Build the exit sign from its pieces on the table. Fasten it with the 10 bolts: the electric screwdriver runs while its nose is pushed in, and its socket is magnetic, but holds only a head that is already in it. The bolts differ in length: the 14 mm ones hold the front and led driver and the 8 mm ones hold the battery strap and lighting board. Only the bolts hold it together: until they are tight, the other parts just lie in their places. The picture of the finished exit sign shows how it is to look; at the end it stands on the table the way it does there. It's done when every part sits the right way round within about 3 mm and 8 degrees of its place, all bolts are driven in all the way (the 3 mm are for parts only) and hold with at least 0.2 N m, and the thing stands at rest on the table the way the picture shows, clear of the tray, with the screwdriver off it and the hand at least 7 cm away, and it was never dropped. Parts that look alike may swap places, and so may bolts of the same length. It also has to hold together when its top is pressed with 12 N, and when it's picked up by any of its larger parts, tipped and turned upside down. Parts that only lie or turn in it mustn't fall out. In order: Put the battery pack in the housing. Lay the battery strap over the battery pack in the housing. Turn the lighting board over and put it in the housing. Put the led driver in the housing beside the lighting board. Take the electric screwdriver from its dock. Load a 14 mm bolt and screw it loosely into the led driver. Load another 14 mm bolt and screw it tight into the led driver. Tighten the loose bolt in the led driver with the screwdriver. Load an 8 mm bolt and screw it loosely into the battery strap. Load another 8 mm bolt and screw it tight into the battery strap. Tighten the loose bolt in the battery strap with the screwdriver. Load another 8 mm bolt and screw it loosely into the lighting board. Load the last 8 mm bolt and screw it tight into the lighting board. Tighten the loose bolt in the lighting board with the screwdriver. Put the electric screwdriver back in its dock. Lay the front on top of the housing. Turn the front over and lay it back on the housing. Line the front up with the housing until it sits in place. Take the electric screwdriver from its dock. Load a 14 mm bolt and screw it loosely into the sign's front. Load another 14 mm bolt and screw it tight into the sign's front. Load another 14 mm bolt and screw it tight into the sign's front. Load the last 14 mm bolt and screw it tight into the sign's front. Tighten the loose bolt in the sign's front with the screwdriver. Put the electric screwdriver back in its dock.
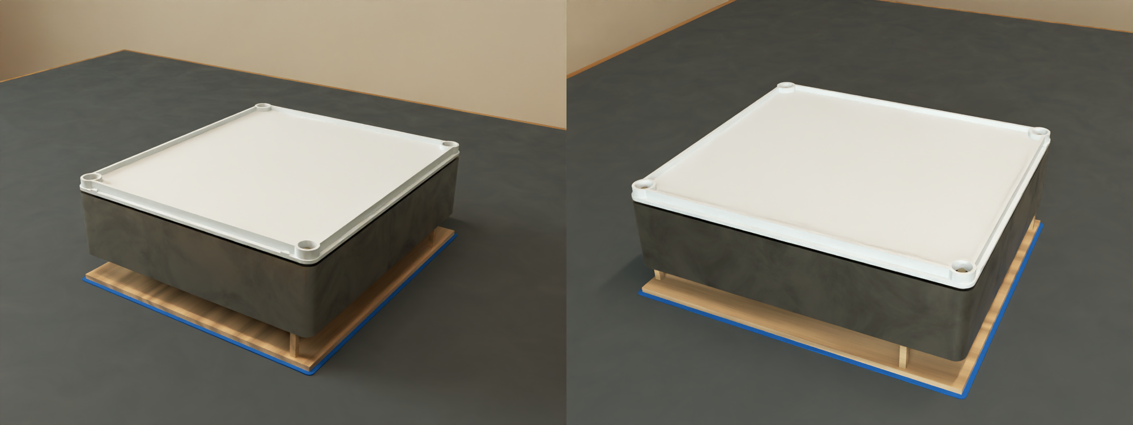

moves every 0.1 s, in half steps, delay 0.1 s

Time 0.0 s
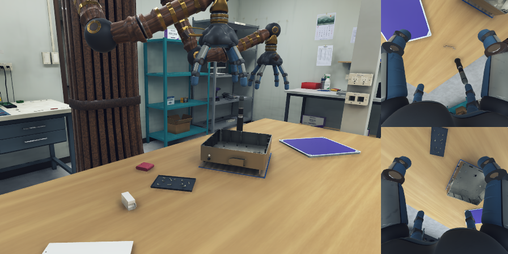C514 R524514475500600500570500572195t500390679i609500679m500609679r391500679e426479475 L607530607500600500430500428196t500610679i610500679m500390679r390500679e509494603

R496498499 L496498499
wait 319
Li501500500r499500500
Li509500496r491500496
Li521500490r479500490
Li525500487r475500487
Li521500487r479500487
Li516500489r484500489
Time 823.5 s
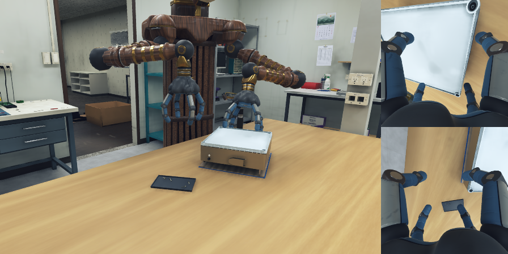C514 R495559523500600500540500408119t500430678i569500679m500569679r430500678e397497560 L566576549488594467458525587187t500604679i603500679m500397679r397500679e656523636

hold
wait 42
L501492504
L503484506
L507474509e508482499
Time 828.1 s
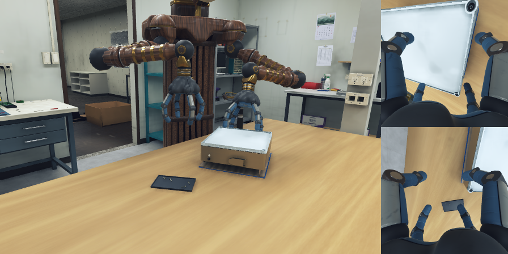C514 R495559523500600500540500408119t500430678i569500679m500569679r430500678e397497560 L566575549488594467458525587186t500603679i603500679m500397679r397500679e656523636

L513464512502500500500t500499500i498500500m500502500r501500500
L530460520506500497500t500493500i493500500m500508500r506500500
L548462531513500496500t500489500i488500500m500513500r511500500
L565466543517500494500t500490500i488500500m500512500r511500500e531460522
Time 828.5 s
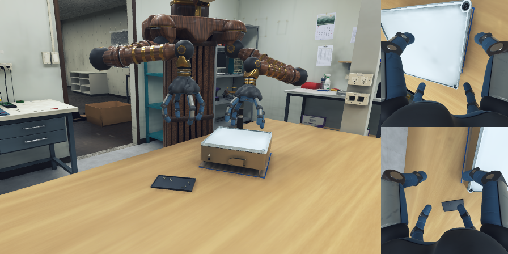C514 R495559523500600500540500408119t500430678i569500679m500569679r430500678e397497560 L569568552489594469458524588180t500600679i600500679m500400679r400500679e659518636

L576470550519500492500t500493499i488500500m500512500r510500499
L580476551523500491500t500495499i488500500m500513500r511500499
L580480549523500491500t500495500i488500500m500513500r511500500e527462528
L577482546523500491500t500494500i488500500m500513500r513500500
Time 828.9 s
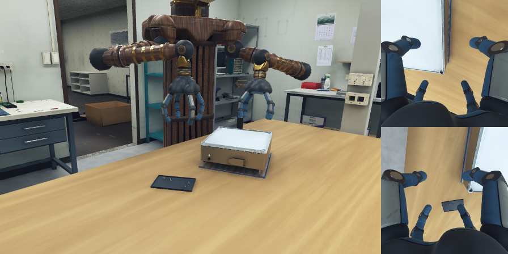C514 R495559523500600500540500408119t500430678i569500679m500569679r430500678e397497560 L585562563494598482459514590153t500589679i585500679m500416679r414500679e666510643

L573484542521500493500t500492500i488500500m500512500r513500500
L558486534517500494500t500491500i488500500m500512500r512500500
L539490525513500496500t500491500i488500500m500512500r512500500e509478509
L521496513t500491500i488500500m500512500r512500500
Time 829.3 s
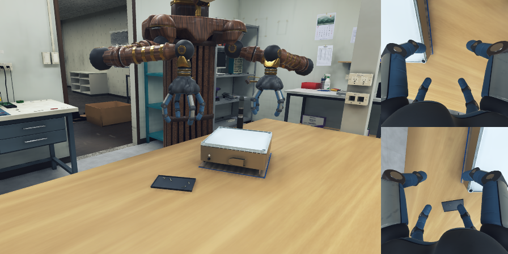C514 R495559523500600500540500408119t500430678i569500679m500569679r430500678e397497560 L600559572498600496460503592129t500580679i570500679m500431679r429500679e671504650

L507498505t500491500i488500500m500512500r512500500
Lt500489500i488500500m500512500r512500500
Lt500488500i488500500m500512500r512500500
Lt500488500i489500500m500505500r512500500
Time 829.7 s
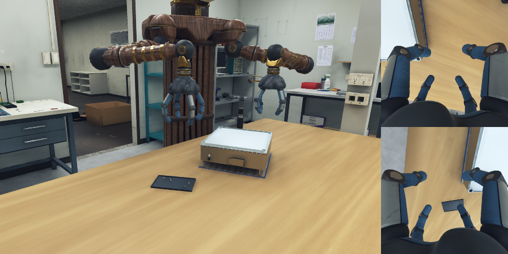C514 R495559523500600500540500408119t500430678i569500679m500569679r430500678e397497560 L603558573499600499460500592103t500568679i556500679m500446679r443500679e672502651

Lt500488500i495500500m500505500r505500500
Lt500488500i496500500m500504500r505500500 B501496502
Lt500489500r503500500 B503489507
Lt500495498i489500497m500509497r511500497 B505480512
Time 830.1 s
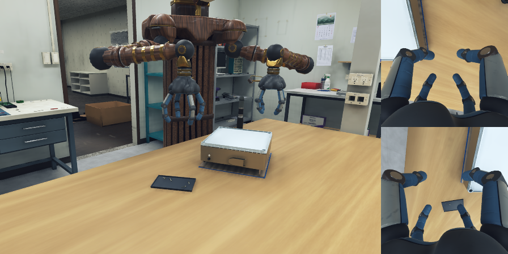C514 R495559523500600500540500409119t500430678i569500679m500569679r430500678e397497559 L603558573499600499460500592079t500552679i547500679m500453679r452500679e672502651

Lt500488495i477500492m500522492r523500492 B507472516
Lt500483493i471500488m500528488r529500488 B509464520
Lt500488496i483500493m500518493r518500493 B511457524
Lt500507505i519500507m500482507r482500507 B513450528
